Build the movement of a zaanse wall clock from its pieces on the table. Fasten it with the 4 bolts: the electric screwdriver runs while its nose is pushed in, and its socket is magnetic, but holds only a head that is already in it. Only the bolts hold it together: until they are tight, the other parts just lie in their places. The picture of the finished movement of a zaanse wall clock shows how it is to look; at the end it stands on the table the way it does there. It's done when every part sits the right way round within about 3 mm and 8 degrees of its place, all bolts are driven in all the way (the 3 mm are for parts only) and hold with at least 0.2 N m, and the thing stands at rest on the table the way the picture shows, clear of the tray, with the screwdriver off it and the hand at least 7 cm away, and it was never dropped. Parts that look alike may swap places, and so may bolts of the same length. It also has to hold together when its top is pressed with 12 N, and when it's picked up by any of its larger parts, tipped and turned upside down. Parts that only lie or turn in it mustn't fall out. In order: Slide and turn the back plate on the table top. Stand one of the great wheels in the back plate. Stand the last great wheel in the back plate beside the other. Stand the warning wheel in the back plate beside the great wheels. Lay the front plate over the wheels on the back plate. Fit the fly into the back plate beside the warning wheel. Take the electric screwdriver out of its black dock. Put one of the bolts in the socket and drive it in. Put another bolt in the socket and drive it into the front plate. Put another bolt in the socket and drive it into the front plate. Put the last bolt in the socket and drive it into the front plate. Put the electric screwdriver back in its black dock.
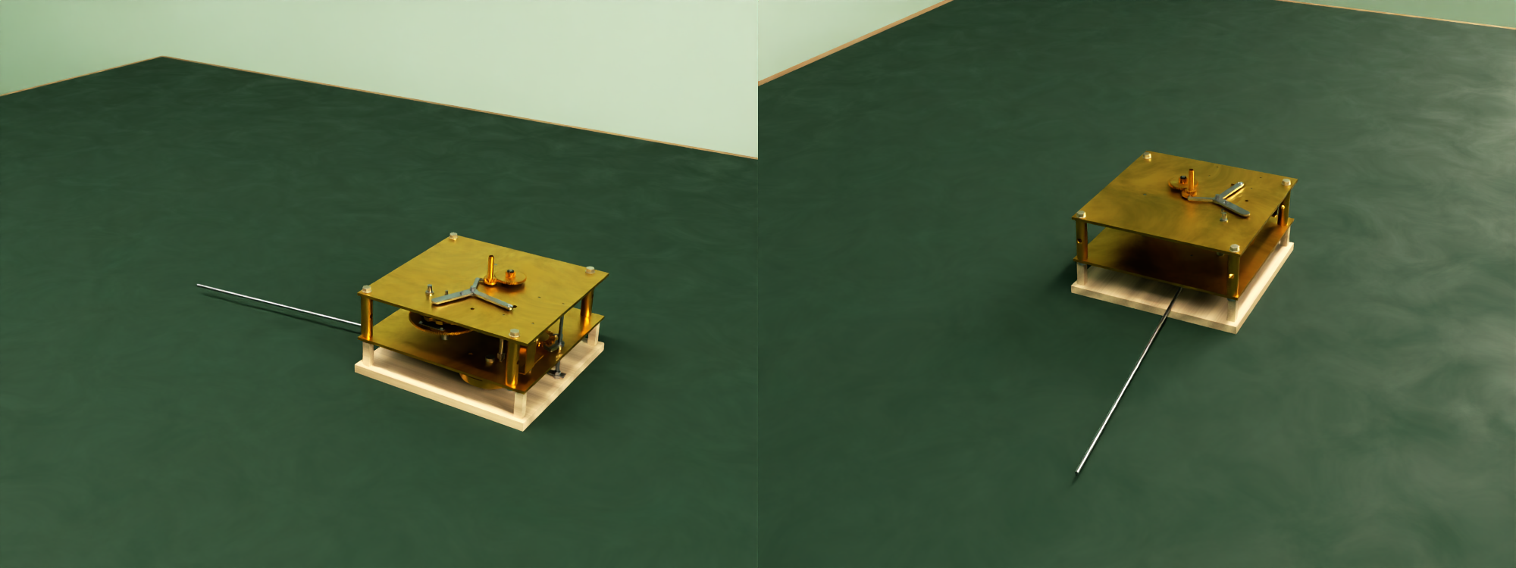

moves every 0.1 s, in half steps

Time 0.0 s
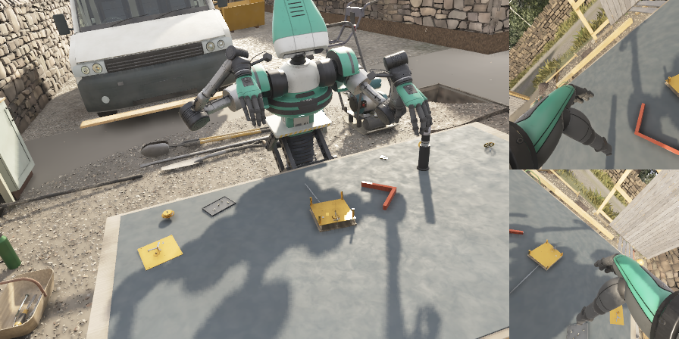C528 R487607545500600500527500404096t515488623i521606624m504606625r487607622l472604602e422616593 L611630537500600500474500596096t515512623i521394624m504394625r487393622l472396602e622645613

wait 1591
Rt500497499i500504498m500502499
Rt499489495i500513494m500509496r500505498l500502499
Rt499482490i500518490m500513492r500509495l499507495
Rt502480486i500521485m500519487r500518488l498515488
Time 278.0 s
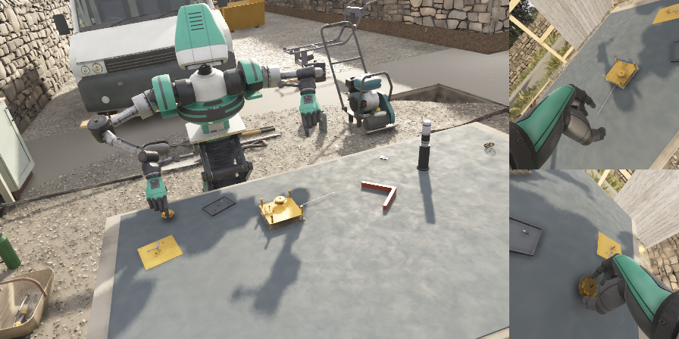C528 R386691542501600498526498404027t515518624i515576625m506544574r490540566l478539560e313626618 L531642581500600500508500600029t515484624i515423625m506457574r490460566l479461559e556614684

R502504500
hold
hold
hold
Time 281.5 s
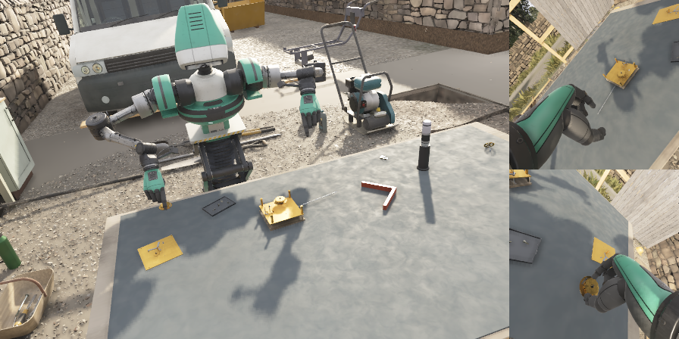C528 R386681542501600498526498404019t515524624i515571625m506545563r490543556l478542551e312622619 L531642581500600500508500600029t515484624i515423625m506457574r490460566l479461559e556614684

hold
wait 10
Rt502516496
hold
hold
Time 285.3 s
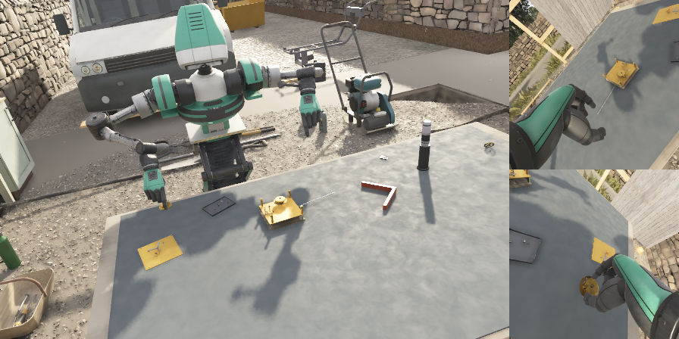C528 R386681542501600498527498404019t516524624i515571625m506545563r490543556l478542551e312623619 L531642581500600500508500600029t515484624i515423625m506457574r490460566l479461559e556614684

B505507500
B512520500
B521533500
B526543500
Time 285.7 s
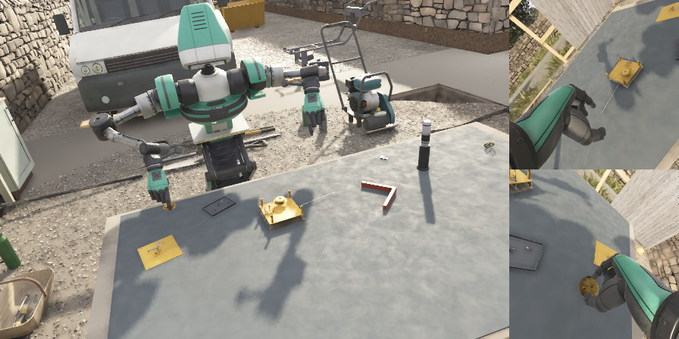C528 R393682540502600498526498404019t516524624i515571625m506545563r490543556l478542551e320622616 L538641579500600500508500600029t515484624i515423625m506457574r490460566l479461559e564614682

B529547500
B528546499
B524539499
R494500500500500500500 B517528500
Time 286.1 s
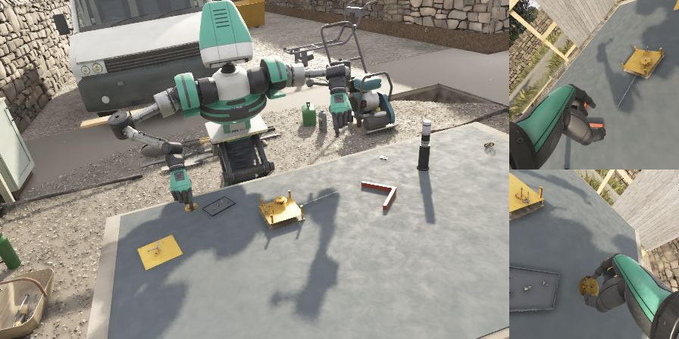C528 R415681533501600498526498404019t516524624i515571625m506545563r490543556l478542551e341623611 L560642572499600500508500600029t515484624i515423625m506457574r490460566l479461559e585614675

B509514500
R493498502
hold
hold
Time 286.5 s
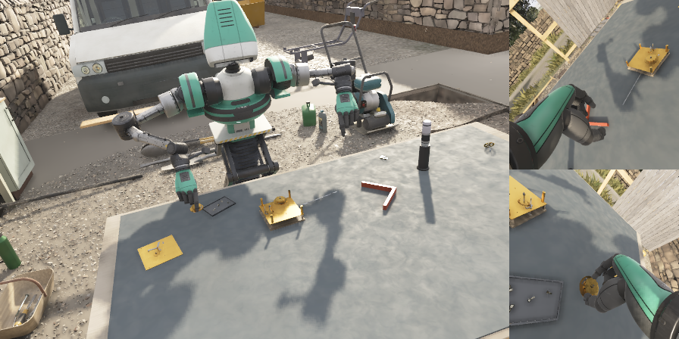C528 R418681532501600498526498404019t516524624i515571625m506545563r490543556l478542551e345623609 L563641571500600500508500600029t515484624i515423625m506457574r490460566l479461559e589614674

hold
hold
hold
hold
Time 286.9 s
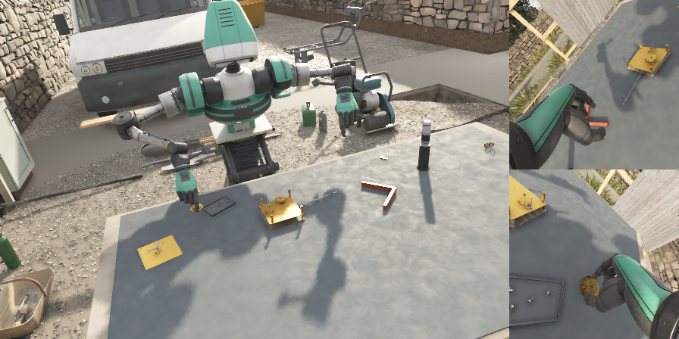C528 R419681532500600498526498404019t516524624i515571625m506545563r490543556l478542551e345623609 L564642571500600500508500600029t515484624i515423625m506457574r490460566l479461559e589614674

hold
hold
hold
hold
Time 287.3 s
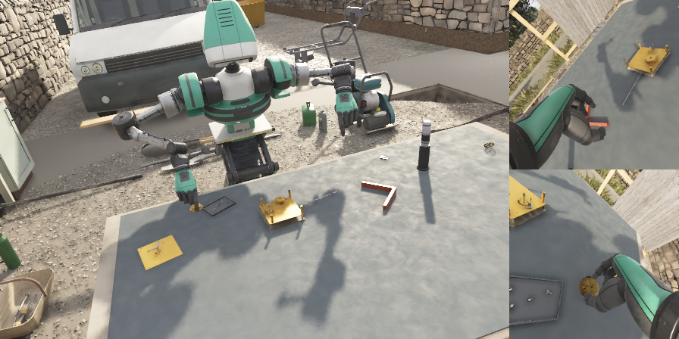C528 R418681532501600498526498404019t516524624i515571625m506545563r490543556l478542551e345623609 L563642571500600500508500600029t515484624i515423625m506457574r490460566l479461559e588614674

hold
hold
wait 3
R504492499
R511484499
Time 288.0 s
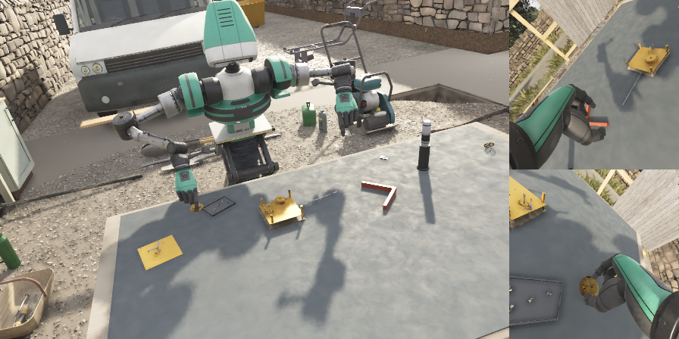C528 R419681532501600498526498404019t516524624i515571625m506545563r490543556l478542551e345623609 L563642571500600500508500600029t515484624i515423625m506457574r490460566l479461559e588614674

R521470497
R532456496500498500500
R552448490500496500500
R567448488500494500500
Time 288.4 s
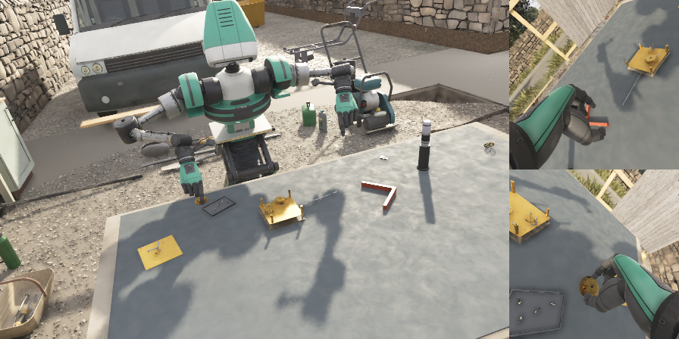C528 R427672531501600498528498404019t516524624i515571625m506545563r490543556l478542551e348626605 L563641571500600500508500600029t515484624i515423625m506457574r490460566l479461559e588614674

R580454485500492500500
R589464483500492500500
R596476481500490500500
R600484478500490500500
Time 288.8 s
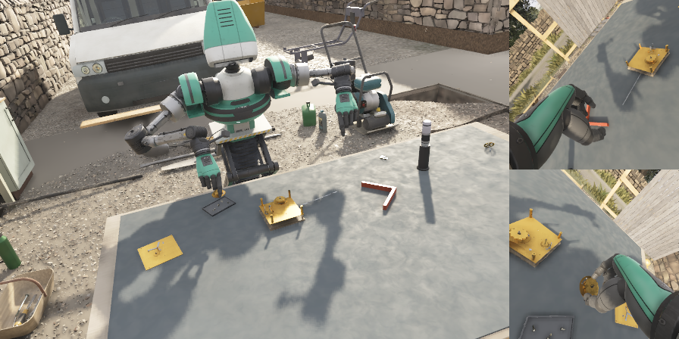C528 R445666527501600499534499406019t516524624i515571625m506545563r490543556l478542551e361634593 L563642571500600500508500600029t515484624i515423625m506457574r490460566l479461559e588614674

R604490479500490502500t500515496e585520441
R606496481500488500500
R606498481498488500500
R605500483498488500500
